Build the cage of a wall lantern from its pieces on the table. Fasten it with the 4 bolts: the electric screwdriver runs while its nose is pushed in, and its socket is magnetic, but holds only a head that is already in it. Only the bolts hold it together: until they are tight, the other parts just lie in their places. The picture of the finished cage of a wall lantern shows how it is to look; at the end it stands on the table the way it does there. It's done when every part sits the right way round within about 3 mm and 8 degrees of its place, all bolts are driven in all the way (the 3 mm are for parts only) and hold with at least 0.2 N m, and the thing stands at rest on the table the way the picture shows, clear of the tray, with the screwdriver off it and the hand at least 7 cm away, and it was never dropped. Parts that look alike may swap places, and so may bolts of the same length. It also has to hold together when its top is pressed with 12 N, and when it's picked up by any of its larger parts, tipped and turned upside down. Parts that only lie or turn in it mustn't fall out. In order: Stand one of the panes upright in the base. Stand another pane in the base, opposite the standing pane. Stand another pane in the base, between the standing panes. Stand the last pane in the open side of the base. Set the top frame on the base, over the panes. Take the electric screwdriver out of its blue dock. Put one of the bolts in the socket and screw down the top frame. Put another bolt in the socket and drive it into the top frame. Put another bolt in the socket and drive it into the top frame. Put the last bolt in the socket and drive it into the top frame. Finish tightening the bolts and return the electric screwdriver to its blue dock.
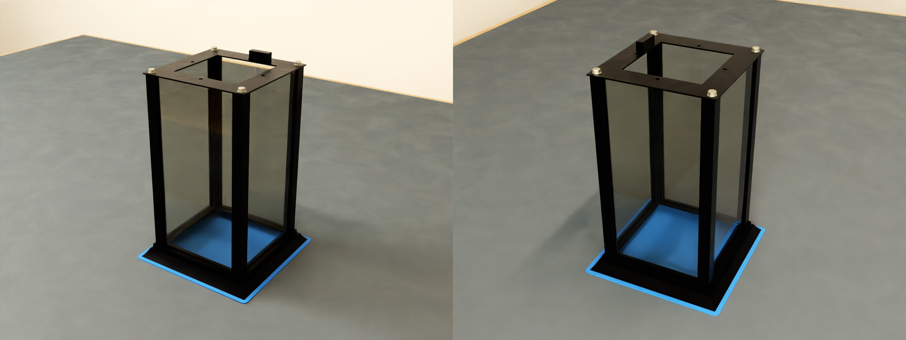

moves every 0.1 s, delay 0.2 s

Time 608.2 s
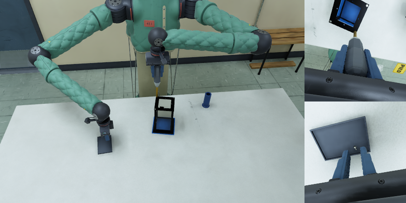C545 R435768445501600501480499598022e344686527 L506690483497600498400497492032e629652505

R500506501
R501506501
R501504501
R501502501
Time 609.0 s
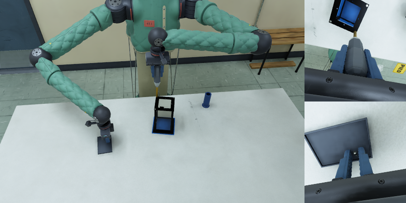C545 R435774445501600501480499598015e345689527 L506690483497600498400497492032e629652505

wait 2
R501498501500501501497
hold
R501499501500500500497
hold
R500498501500500500497
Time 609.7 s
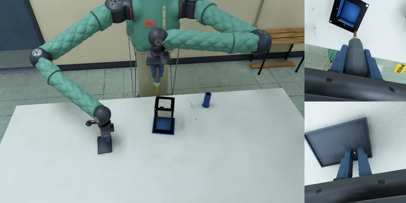C545 R436774445500600501481499598007e345689527 L506690483497600498400497492032e629652505

hold
hold
R500499500
R497498500
R494498500e501498498
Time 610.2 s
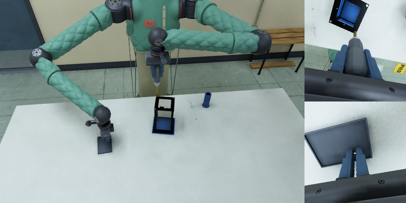C545 R435774445500600501481499598006e345689527 L506690483497600498400497492032e629652505

R491498500
R491498499
R492497499
R496498500
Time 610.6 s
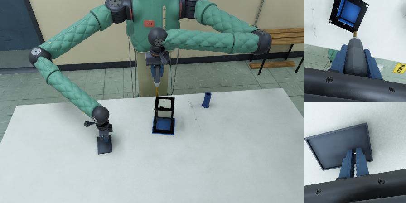C545 R433774445500600501480499598006e344688528 L506690483497600498400497492032e629652505

R499498500499500500514
hold
hold
hold
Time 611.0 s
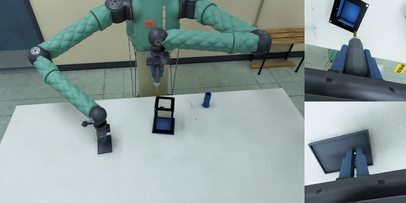C545 R430774444501600501481499598006e343687529 L506690483497600498400497492032e629652505

hold
R501497501
R501495501500500500509
R500491501
R500488501500500500514
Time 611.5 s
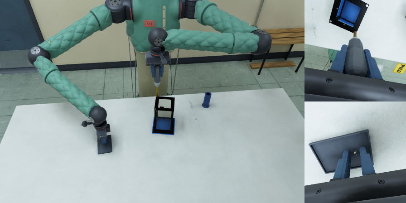C545 R430773444501600501480500598020e343687529 L506690483497600498400497492032e629652505

R501486501
R501485501500500501507
R500487501
R500490501
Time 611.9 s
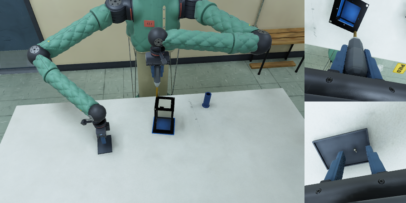C545 R430769445501600501481500598043e342686529 L506690483497600498400497492032e629652505

R501493501
hold
hold
hold
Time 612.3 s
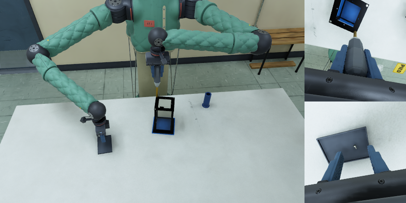C545 R430765445500600501481499598050e341685529 L506690483497600498400497492032e629652505

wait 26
R500498501500499500503
R501498501500496500500
R501498501500493500496
R501499501500487500500
R501499501500480500489e504498495
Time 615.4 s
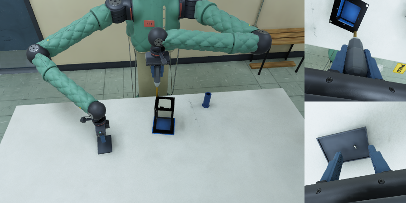C545 R430765445500600501478499598053e341685529 L506690483497600498400497492032e629652505

R502498501500473500500
R502498501500470500497
R502498501500468500500
R501498501500467500496
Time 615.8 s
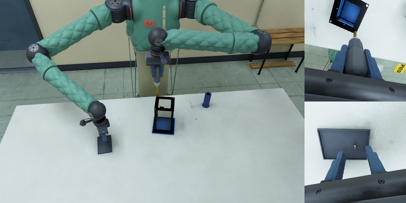C545 R431765444500600501452499588042e342683529 L506690483497600498400497492032e629652505

R501498501500467500500e505498494
R502498501500468500496
R502498501500468500500
R502499502500468500497
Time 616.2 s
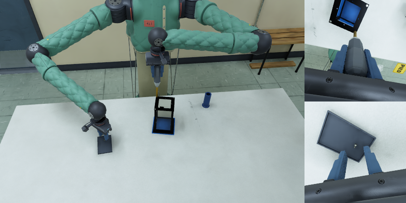C545 R431765444500600501416499555035e342683529 L506690483497600498400497492032e629652505

R501499502500467500500e505498494
R501499501500468500496
R502498500500468500500
R502498501500468501496
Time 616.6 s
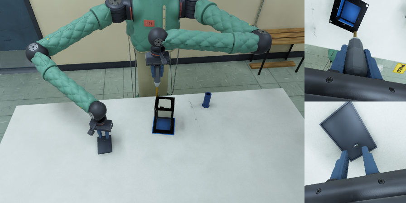C545 R432765444499600501400499509028e342681528 L506690483497600498400497492032e629652505

R502498501500468501500
R502498502500467500500e504498494
R502499502500467500500
R501498501500468500496
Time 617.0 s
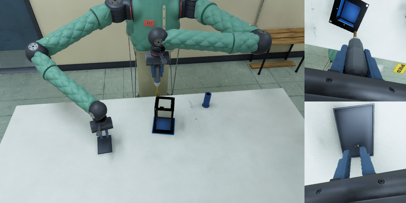C545 R433765443498600501407499462020e342681527 L506690483497600498400497492032e629652505

R501498501500468500500 L501503501
R502498501500468500500e505499495
R502498502500467500500
R502498502500468500500 L501504502
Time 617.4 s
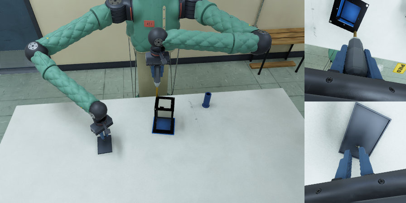C545 R434765443499600500436499423016e342679527 L506690483497600498400497492032e629652505

R501499502500468500500
R502498501500468500500e505498494
R502499501500468500500
R502499501500469500500
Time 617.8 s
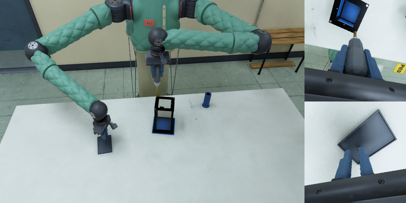C545 R435765444499600500479500402016e342678527 L506690483497600498400497492032e629651505

R501498501500474500500
R501497501499478500500
R501498501499484500500 L501503501
R501499501500490500500
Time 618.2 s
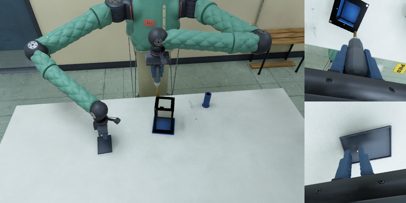C545 R435765445499600500520500402016e343677526 L506690483497600498400497492032e629651505

hold
R501498501500499500500
L501503502
hold
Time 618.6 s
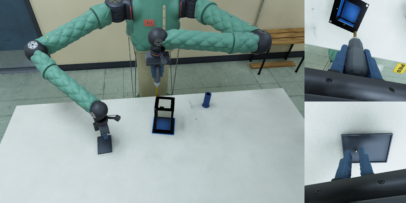C545 R435765445500600499540499408016e343677526 L506690483497600498400497492032e629651505

hold
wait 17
R501499501500500500503
R501501501
R501504501500501501494
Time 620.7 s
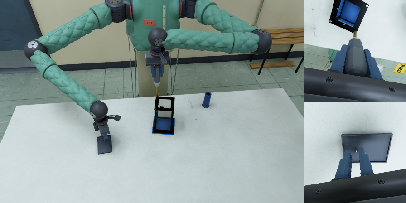C545 R435765445500600499540499408016e343677526 L506690483497600498400497492032e629651505

R501508501500503501500e506503493
R501512501500504500500
R501512500500503500500
R501510500
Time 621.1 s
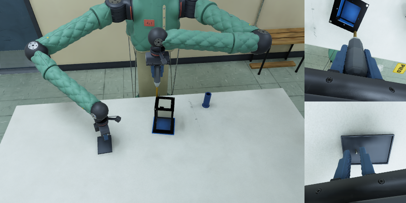C545 R436768445499600499538500407011e343678526 L506690483497600498400497492032e629652505

R501507501
R501505502 L501504502
R501503501
R500502501
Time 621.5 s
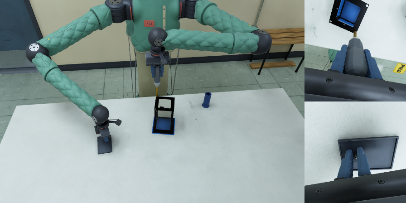C545 R436773445499600500535500406010e344680525 L506690483497600498400497492032e629652505

L501504501
hold
hold
hold
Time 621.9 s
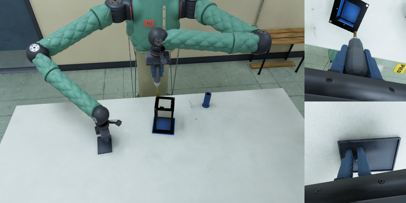C545 R436774445499600499535500406010e344680525 L506690484497600498400497492032e629652505

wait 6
R501500501500501500497
hold
hold
R500500501500500501497
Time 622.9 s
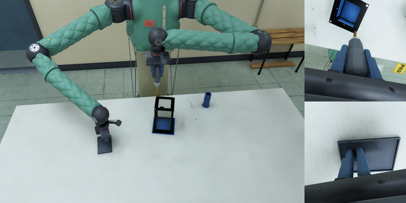C545 R436774445500600499535499406004e344680525 L506690483497600498400497492032e629652505

hold
hold
R500498501
R500495502
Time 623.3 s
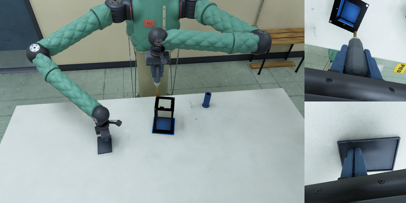C545 R436774445499600499535500406002e344680525 L506690483497600498400497492032e629652505

R501490502500500500509
R502483501
R501483501 L501503502
R500490501
hold
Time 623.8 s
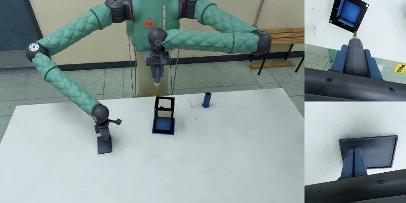C545 R436770445499600499535500406002e344679525 L506690483497600498400497492032e629652505

L501504501
hold
hold
hold
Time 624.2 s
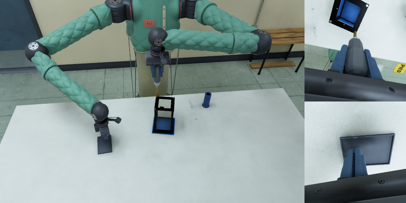C545 R436768445499600499535500406002e343678526 L506690483497600498400497492032e629652505

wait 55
R501498501500500500490
R503497502501503499500
R504495503501508498500
R507492503502515497500e504501496
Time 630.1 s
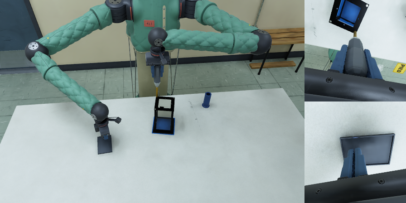C545 R436768445499600500534500406002e343678526 L506690483497600498400497492032e629652505

R510490504504522496500
R513488505506527495500
R514487507507530495500
R514485507507531495500e503501497
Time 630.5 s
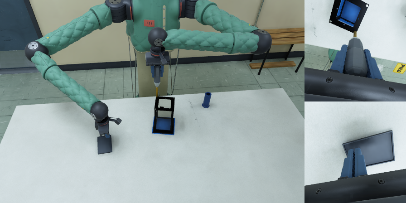C545 R439765446505600503509503400001e343678526 L506690483497600498400497492032e629652505

R514485506508531495500
R514485505509530496500
R514486506510531496500
R514486506511530497500e504501496
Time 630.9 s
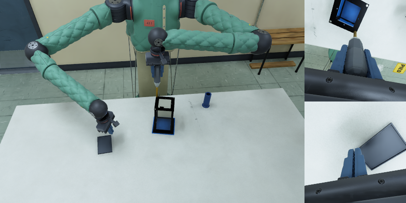C545 R444760448515598510464515408001e343678526 L506690483497600498400497492032e629652505

R514485506512530497500
R515484506512530498500 L501502502
R514486506513530498500 L501500502
R514485506514529498500e504500495 L501496501
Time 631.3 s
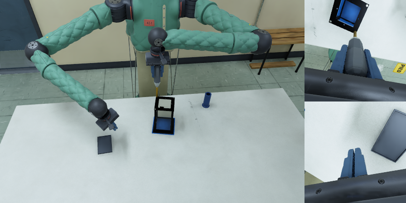C545 R449755449524596516433529432001e343678526 L506690483497600498400497492032e629651505

R514485506515529499500 L501493501
R515484506516528500500 L503490503499500502500
R515485507516527500500 L504485504497500504500
R514484507516527501500 L506484503494500509500
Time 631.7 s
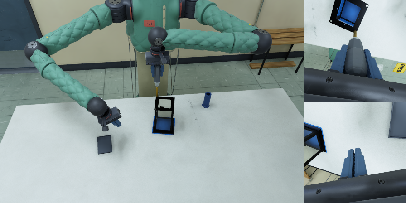C545 R455749452536590523411541480001e343677526 L506689483497600498400497492032e629651505

R514484507518528501500e505499494 L507485501492500514500
R515484506519527501500 L504489497490500518500
R514485505519526501500 L499493492489500519500
R513486506520525502500 L493500488489500520500
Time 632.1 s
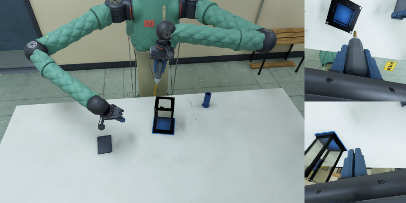C545 R460743454546584529412539528001e344677525 L508683484481598489402481494032e637652509

R513486506520524503500 L490506487489500520500
R513485506520524503500e506497493 L491513489489500520500
R513485506519522503500 L494517492489500518500
R513485506516517502500 L496518495491500514500e514534516
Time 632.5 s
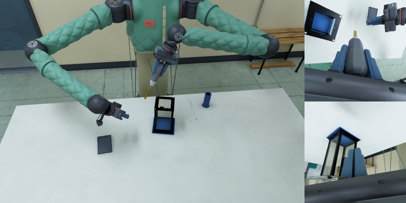C545 R466737457555577534429521567001e344676524 L505684478454585474412452499032e647664516

R512486506512512501500 L496515497494500510500
R510487505507507501500 L497509499
R510488506503503501500 L497505500
R509489506501501500500 L498501500500500501500
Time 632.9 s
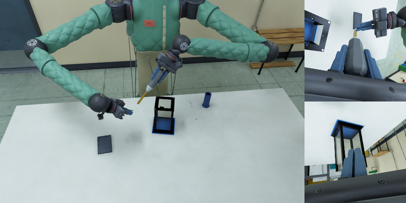C545 R471732459561571536447503585001e344673524 L503692476440572465422438505032e654678523

R508491505
R506492504 L502497502
R504494503
hold
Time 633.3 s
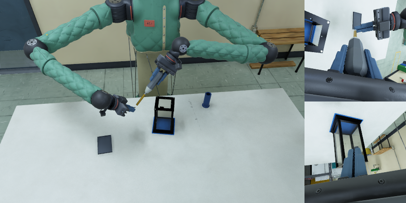C545 R474728461562570536448501586001e345672523 L502693475439572465422437505032e653680523

hold
hold
hold
hold
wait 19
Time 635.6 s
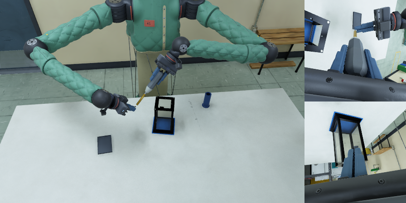C545 R474727461562570536448501585001e345672523 L502693475439572465422437505032e653680523

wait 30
R502497503
R503495504
R504494504
R504495503
R503495503
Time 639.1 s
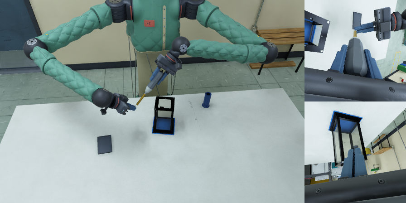C545 R475726462562570536448501586001e345672523 L502693475439572465422437505032e653680523

R503496502
R503497502
R503498503
R503499503
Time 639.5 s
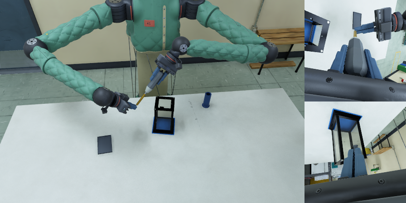C545 R476725462561570536448501585001e345672522 L503693475439572465422437505032e653680523

R504499503
R502498502498500504500
R501497501495500508500e508488490
R500495500493500511500 L500498501503495503500
